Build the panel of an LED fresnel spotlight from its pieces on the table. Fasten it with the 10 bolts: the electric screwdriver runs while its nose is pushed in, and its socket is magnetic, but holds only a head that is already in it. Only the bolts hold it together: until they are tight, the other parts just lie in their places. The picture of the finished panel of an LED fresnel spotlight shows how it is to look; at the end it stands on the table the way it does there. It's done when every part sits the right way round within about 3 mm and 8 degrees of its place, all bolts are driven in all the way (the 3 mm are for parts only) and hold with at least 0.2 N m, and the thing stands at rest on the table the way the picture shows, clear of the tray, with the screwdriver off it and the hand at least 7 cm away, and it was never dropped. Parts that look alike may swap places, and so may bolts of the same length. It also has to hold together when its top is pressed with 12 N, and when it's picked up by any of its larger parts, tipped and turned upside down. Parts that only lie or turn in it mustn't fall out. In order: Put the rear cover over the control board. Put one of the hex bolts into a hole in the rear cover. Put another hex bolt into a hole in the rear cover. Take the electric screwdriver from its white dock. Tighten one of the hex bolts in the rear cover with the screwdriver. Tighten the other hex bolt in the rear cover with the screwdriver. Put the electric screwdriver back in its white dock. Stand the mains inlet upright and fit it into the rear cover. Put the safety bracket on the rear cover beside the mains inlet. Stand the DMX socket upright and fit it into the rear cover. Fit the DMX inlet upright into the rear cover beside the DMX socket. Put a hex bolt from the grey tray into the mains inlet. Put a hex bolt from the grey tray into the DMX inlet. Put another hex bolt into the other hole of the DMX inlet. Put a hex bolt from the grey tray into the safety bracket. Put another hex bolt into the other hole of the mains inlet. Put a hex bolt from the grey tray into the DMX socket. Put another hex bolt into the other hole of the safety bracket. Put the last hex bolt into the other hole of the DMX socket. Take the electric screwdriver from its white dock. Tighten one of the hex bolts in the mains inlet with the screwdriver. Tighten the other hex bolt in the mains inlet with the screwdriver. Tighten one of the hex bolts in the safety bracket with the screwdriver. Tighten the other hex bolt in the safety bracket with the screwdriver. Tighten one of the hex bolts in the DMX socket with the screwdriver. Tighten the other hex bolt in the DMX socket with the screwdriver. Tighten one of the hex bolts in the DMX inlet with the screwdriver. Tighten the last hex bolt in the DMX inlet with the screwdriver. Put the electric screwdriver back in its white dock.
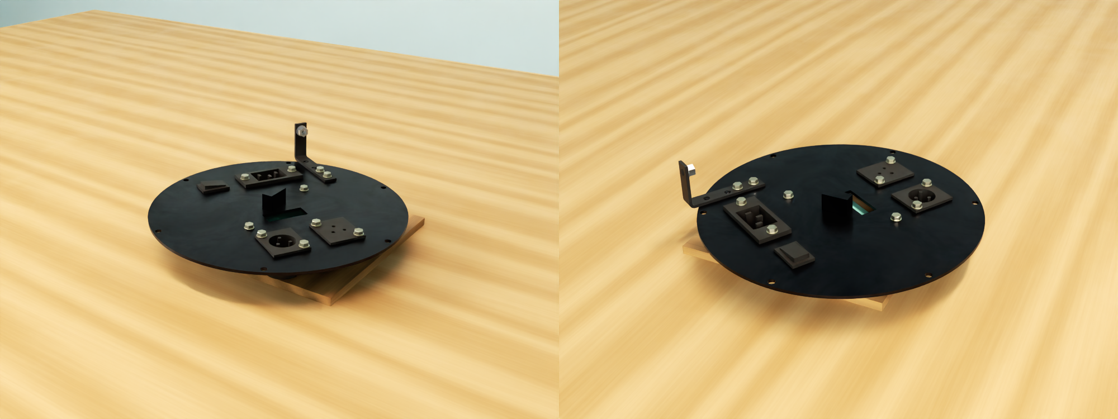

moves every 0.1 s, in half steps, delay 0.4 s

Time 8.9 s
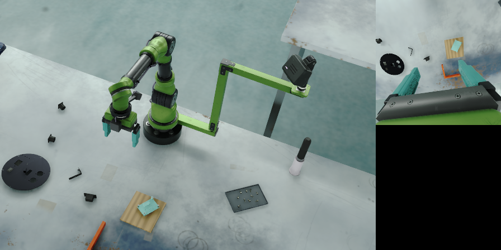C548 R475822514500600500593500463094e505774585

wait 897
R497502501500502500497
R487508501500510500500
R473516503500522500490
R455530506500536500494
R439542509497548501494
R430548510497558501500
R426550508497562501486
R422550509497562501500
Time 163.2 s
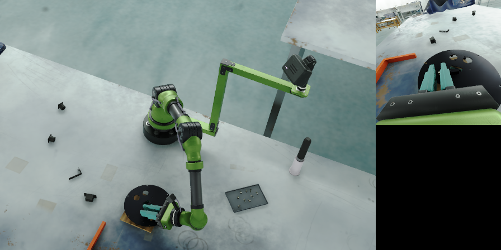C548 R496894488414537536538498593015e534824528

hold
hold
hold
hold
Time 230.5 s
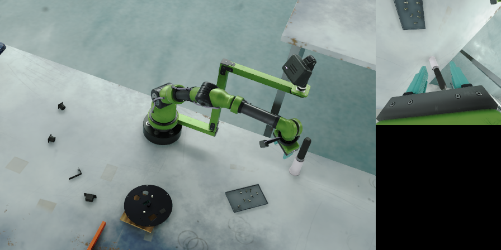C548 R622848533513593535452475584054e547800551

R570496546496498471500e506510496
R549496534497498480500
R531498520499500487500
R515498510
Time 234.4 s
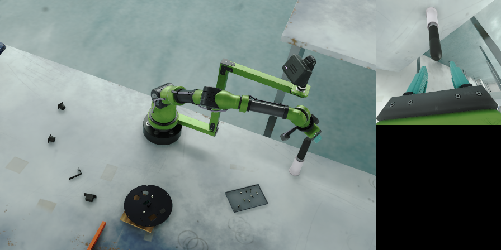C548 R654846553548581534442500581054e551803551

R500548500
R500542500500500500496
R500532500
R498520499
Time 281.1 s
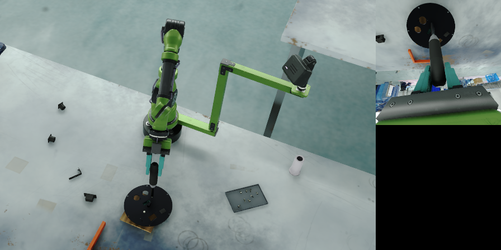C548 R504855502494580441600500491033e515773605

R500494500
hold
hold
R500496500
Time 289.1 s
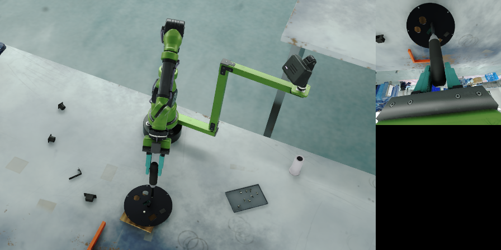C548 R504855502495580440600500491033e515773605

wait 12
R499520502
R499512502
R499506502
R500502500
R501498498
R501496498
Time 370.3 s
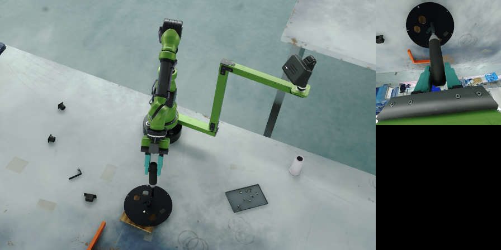C548 R503854502497581441600497491032e513773605

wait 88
R501500498
hold
hold
hold
hold
hold
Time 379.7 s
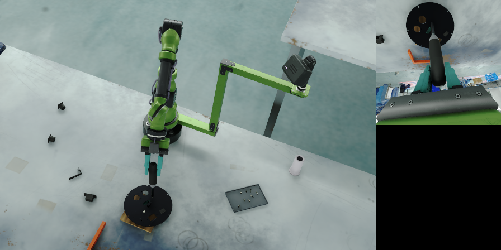C548 R503854502497581441600497491032e513773605

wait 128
R504500501497500501500
R508500507496500505500
R511500511493500508500
R512500513491500507500
R513500516490500509500
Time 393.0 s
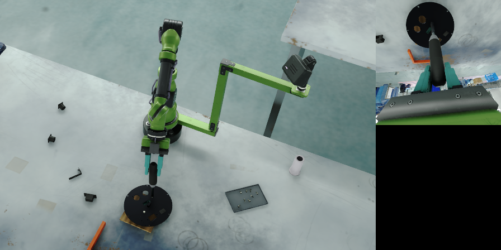C548 R503854502496581441600498491032e513773604

R513500516490500509500
R514500514493500508500
R512500513493500506500
R507500509
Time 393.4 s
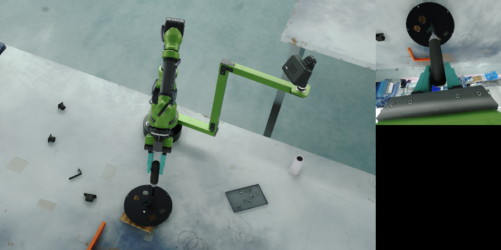C548 R505854504493577437600502491032e515774608

hold
hold
hold
hold
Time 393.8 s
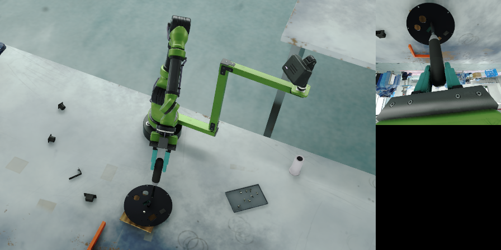C548 R508854506488573432599508491032e520775614

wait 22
R502500501500500500500
hold
hold
hold
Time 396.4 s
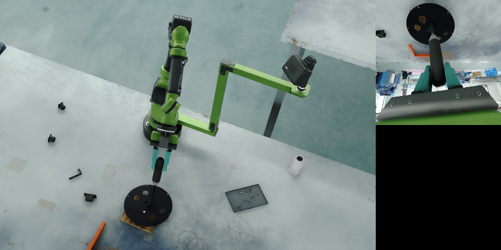C548 R508854507487572431599508491032e521775614

hold
hold
hold
hold
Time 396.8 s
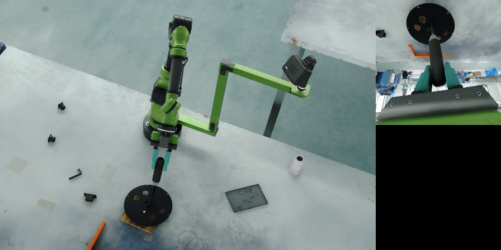C548 R508855507487571431599509491032e521775614

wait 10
R500500500501500498500
hold
hold
hold
hold
hold
hold
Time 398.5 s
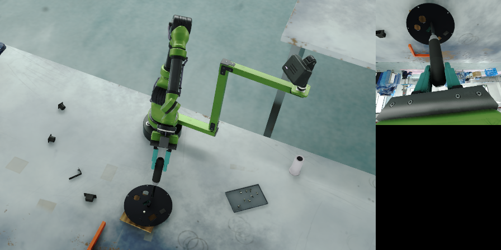C548 R508855507488572431599508491032e521775614

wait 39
R497498497503500497500
R493498491507500494500
R491500486509500493500
R487500484510500491500
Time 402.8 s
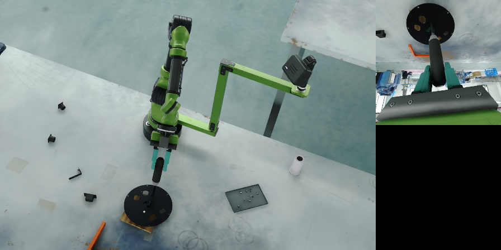C548 R508855507487572431599508491032e521775614

R487500484511500489500
R487500484510500491500
R490502488509500493500
R493502491507500494500
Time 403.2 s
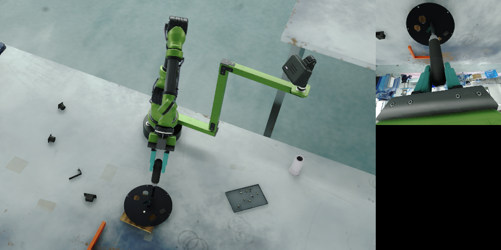C548 R506854505490575435599505491032e517774611

R496502494
hold
hold
hold
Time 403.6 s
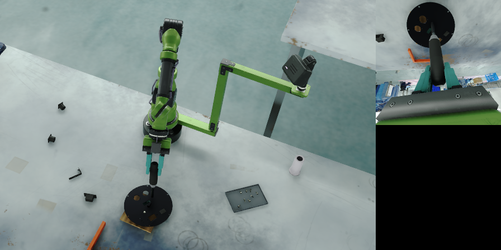C548 R504854502495580441600500491031e513773605

hold
hold
hold
hold
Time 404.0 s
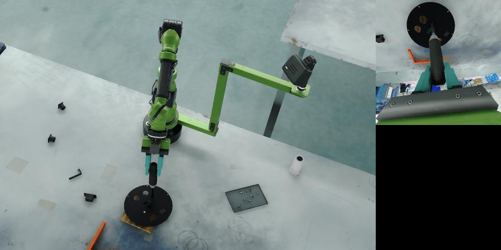C548 R503854501496581442600499491031e513773604

hold
hold
hold
hold
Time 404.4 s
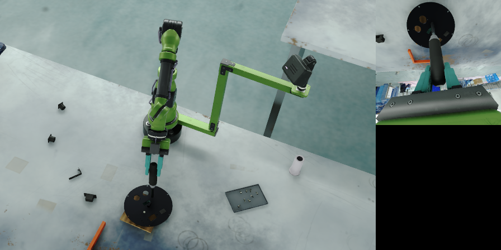C548 R503854501496581442600499491031e513773604

hold
hold
hold
hold
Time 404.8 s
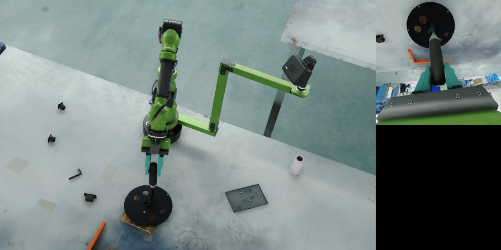C548 R503854501496581442600499491031e513773604

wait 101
R499506502
R499508504
R500510504
R501512503
R501514503
hold
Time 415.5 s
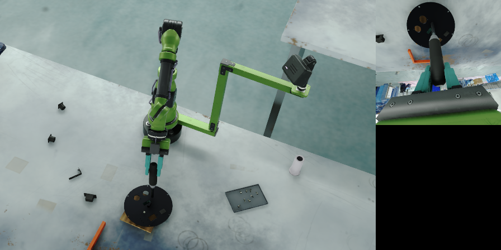C548 R503854501496581442600499491031e513773604

R501512503
hold
R499514502
hold
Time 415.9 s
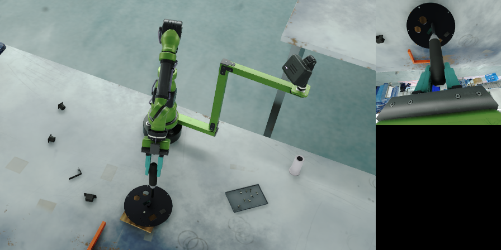C548 R503855502496581441600499491031e513773604

hold
hold
hold
hold
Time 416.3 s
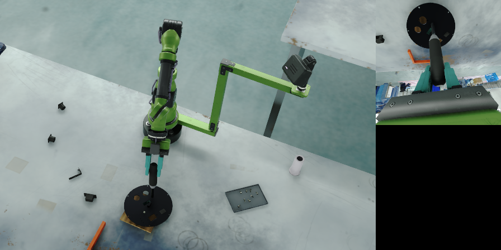C548 R503856502496580441600499491031e513773604

hold
hold
hold
hold
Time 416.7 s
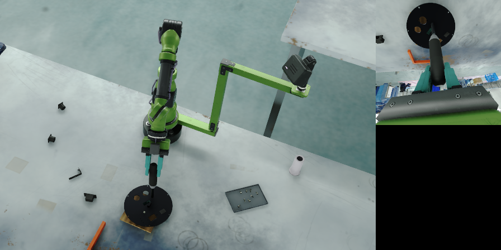C548 R503856502496581441600499491031e513773604

R502512501
hold
R499512502
R499512502
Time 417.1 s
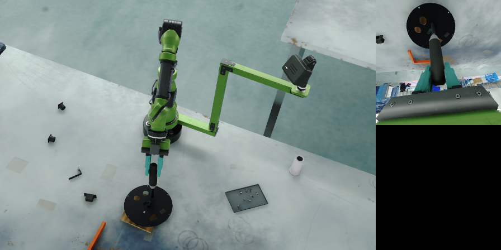C548 R503856502496581441600499491031e513773604

hold
R501514503
hold
hold
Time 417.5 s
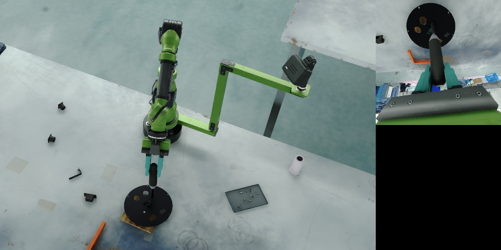C548 R503856502496581441600499491031e513773604

hold
hold
R501514503
hold
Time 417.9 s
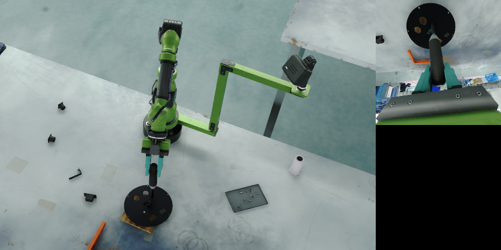C548 R503856502496581441600499491031e513773604

R499514502
hold
hold
R501514503
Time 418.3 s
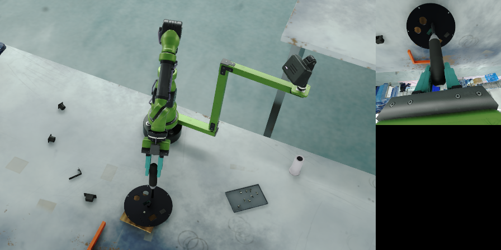C548 R503856502496581441600499491031e513773604

hold
R499514502501502498500
hold
hold
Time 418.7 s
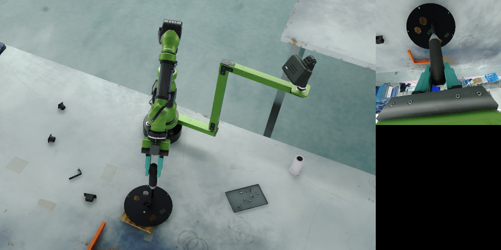C548 R503856502496581441600499491031e512773604

hold
hold
hold
hold
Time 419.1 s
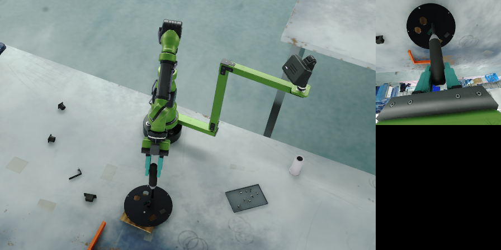C548 R503856502496581441600499491031e512773604

hold
hold
hold
hold
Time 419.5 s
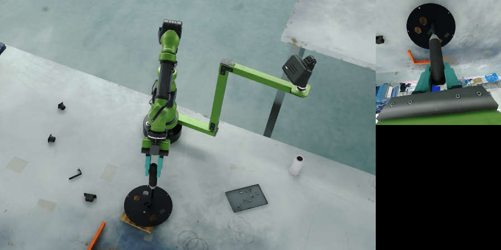C548 R503856502496581441600499491031e512773604

hold
hold
hold
hold
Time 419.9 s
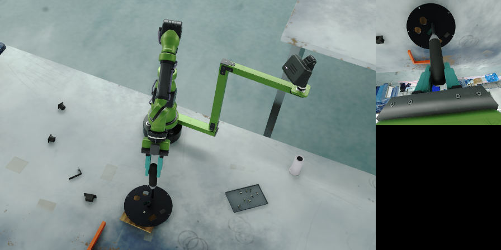C548 R503856502496581441600499491031e512773604

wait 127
R501512503
R500510500
R500506500
R500500500
R497498501501500498500
R493498502500500494500
R486500503501500487500
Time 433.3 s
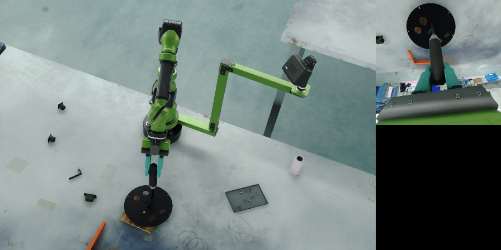C548 R503856502496581441600499491031e512773604

R477502504498500482500
R468504505499502476500
R459506506501502470500
R457510505500500468500
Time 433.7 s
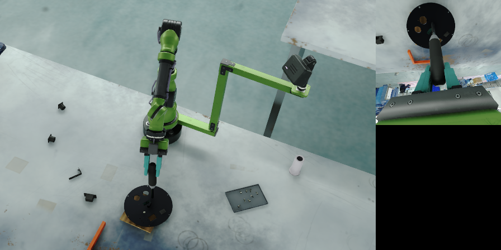C548 R502855502497581441600497491031e512773604

R457512505500500468500
R460512504499500470500
R463512503498500471500
R471506502500500478500
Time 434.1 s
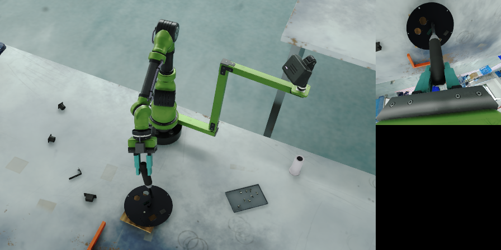C548 R494856503513579439597477491031e509773602

R482498502499500487500
R494490500499502497500
R507480498500502506500
R519474495502500516500
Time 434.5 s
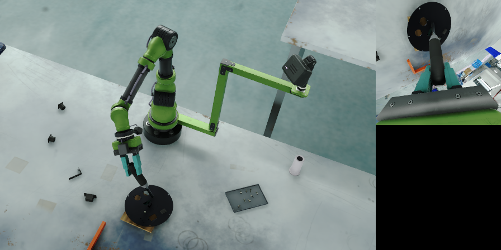C548 R486859503530573438590457492031e506773592

R527474485503500527500
R530474471502500533500
R525476456502500533500
R520482448503500531500
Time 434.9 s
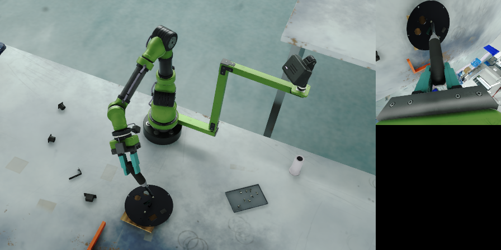C548 R485857503530572438589456491031e506773592

R516490446503500531500
R514498452503500527500
R510502463502500518500
R505504476500500511500
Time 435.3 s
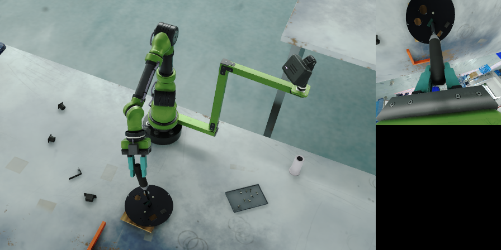C548 R492852496510580440598480491031e508773598

hold
R501500498499500502500
hold
hold
